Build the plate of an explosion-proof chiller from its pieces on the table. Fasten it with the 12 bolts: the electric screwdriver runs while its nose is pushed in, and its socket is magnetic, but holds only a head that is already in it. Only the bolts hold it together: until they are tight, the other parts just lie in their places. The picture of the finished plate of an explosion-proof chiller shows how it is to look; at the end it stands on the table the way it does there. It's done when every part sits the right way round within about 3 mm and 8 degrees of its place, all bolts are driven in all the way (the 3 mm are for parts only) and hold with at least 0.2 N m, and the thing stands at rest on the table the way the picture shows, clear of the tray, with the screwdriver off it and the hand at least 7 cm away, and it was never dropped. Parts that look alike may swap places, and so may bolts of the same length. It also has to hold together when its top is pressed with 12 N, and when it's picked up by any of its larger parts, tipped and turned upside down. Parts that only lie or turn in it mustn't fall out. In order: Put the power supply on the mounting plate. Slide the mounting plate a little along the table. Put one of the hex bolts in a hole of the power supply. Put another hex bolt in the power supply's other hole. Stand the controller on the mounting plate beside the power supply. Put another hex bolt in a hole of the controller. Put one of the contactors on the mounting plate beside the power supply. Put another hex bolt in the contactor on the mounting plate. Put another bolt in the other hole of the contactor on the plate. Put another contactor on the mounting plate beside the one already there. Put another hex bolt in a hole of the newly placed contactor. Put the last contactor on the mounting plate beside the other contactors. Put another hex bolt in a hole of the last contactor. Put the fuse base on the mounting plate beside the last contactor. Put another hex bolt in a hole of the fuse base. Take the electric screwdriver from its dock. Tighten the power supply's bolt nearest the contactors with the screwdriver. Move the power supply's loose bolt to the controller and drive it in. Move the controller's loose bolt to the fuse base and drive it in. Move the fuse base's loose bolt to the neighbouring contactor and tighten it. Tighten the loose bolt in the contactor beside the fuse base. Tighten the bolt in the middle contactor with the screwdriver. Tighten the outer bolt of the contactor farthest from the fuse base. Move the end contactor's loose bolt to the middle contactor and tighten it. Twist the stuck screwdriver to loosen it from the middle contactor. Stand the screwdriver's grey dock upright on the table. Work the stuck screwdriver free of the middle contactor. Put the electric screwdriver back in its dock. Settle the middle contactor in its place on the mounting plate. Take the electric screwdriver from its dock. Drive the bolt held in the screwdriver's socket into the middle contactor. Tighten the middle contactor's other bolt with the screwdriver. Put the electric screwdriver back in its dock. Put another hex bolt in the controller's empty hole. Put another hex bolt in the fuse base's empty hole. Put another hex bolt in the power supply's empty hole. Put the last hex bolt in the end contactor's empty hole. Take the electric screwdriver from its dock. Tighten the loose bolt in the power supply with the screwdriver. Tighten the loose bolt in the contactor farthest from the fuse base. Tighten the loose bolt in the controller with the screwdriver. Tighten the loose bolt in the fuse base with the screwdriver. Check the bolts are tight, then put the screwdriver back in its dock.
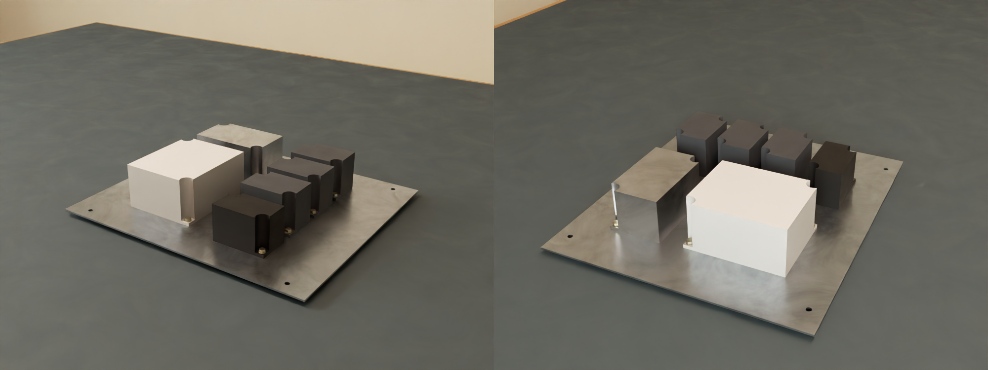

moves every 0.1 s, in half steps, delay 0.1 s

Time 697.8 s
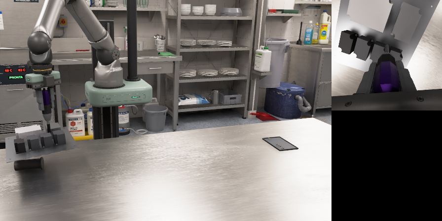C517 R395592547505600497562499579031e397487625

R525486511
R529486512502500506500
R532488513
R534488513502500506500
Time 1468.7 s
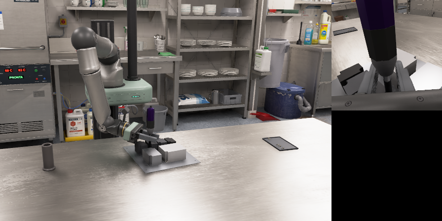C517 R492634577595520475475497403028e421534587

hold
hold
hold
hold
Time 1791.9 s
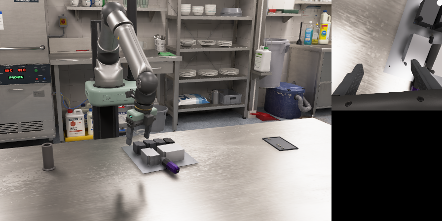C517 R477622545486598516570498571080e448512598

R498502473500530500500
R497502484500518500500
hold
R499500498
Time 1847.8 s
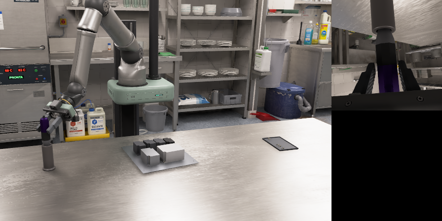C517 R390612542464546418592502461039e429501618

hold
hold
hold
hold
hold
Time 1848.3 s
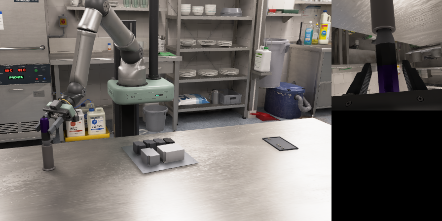C517 R390612542464546418592502461052e429501618

hold
hold
hold
hold
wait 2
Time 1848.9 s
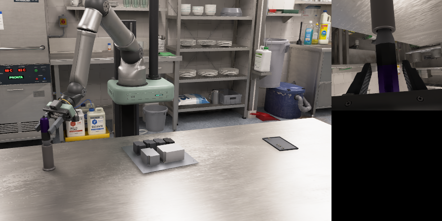C517 R390612542464546418592502461052e429501618

hold
hold
hold
hold
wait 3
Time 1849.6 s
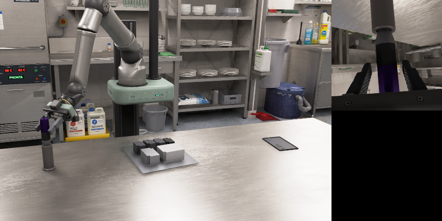C517 R390612542464546418592502461052e429501618

hold
hold
hold
hold
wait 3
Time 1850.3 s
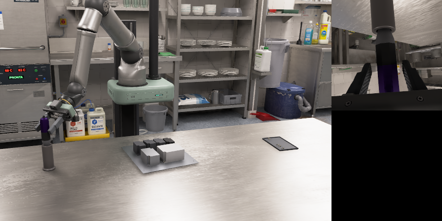C517 R390612542464546418592502461052e429501618

hold
hold
hold
hold
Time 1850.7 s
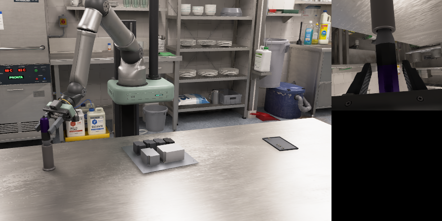C517 R390612542464546418592502461052e429501618

hold
hold
hold
hold
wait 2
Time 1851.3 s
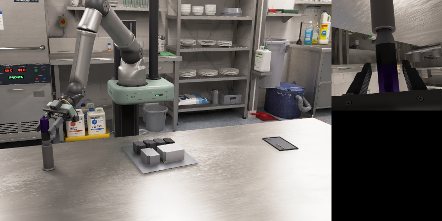C517 R390612542464546418592502461052e429501618

hold
hold
hold
hold
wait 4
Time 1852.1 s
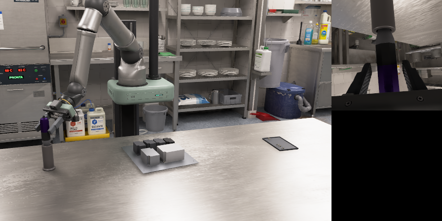C517 R390612542464546418592502461052e429501618

hold
hold
hold
hold
hold
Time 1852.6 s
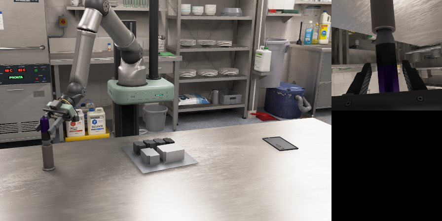C517 R390612542464546418592502461052e429501618

hold
hold
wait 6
R501498502
R502492506
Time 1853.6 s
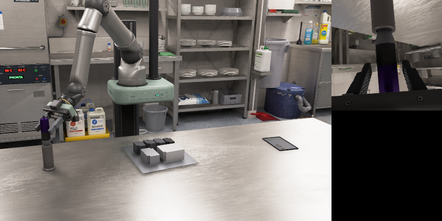C517 R390612542464546418592502461052e429501618

R506484513
R510476521
R513470528
R517464535502500499500
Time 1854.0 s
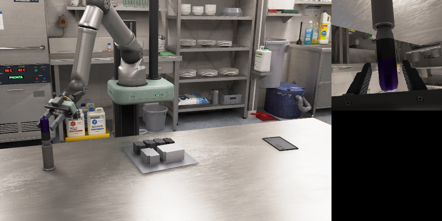C517 R392609545464546418592502461052e430498620

R527464538507504496500
R541470539516508491500
R559480539530512485500
R576488543542518478500
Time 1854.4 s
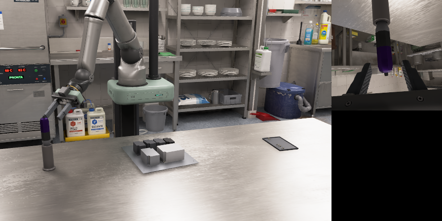C517 R398601553464552423591501458052e436487628

R583492540546520474537
R575494531539516475500
R565498521532514479500
R560498518529512478500
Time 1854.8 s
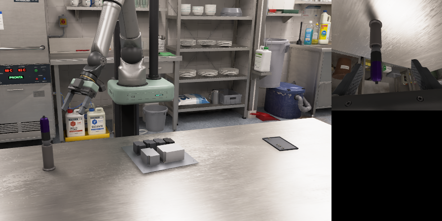C517 R414599561466578447585501447089e455478637

R575494523533514474500
R591494536541520468500
R603500539540522466500
R600512538534522472500
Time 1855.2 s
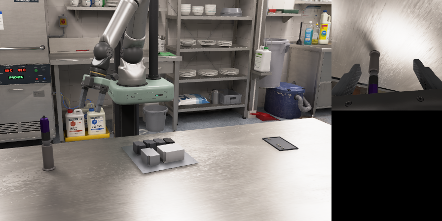C517 R430598567480594473578499437089e477480637

R595528535523522481500
R591542530512522487500
R587548529508522491500
R586548527505520493500
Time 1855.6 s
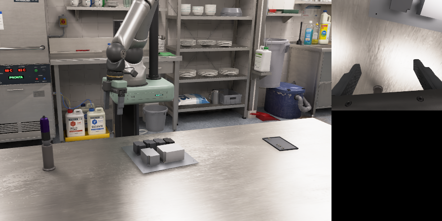C517 R453605575493600493564499423089e488484637

R591548528503520495500
R588548530503520495500
R583546527503518495500
R575542523502518496500
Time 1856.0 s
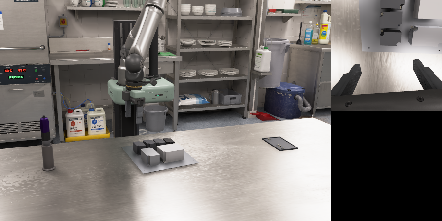C517 R470615581496600497553499415089e495487637

R557532518502514496500
R539522512503508497500
R519512504502504499500
hold
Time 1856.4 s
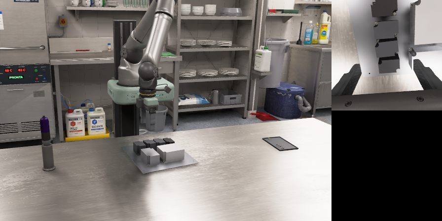C517 R484623585498600499543500410089e502492637

R501500502
hold
hold
hold
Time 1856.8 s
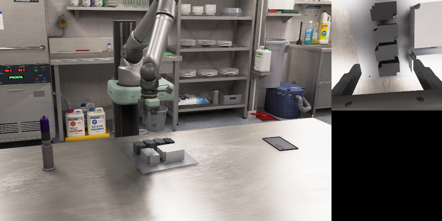C517 R484623585499600499543500410089e502491637

hold
hold
hold
hold
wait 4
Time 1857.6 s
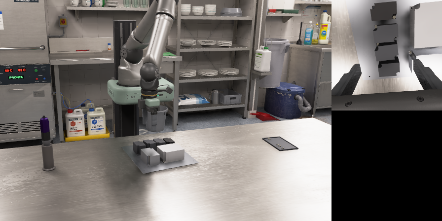C517 R484623585499600499543500410089e502491637

hold
hold
hold
hold
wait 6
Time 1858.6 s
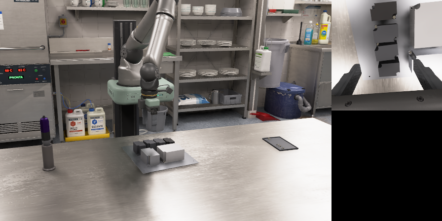C517 R484623585499600499543500410089e502491637

hold
hold
hold
hold
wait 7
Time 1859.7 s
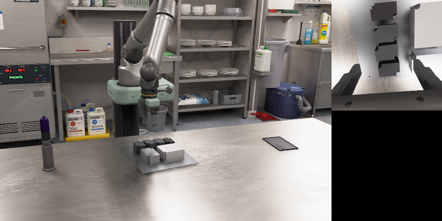C517 R484623585499600499543500410089e502491637

hold
hold
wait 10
R500500500500500500479
R500506500
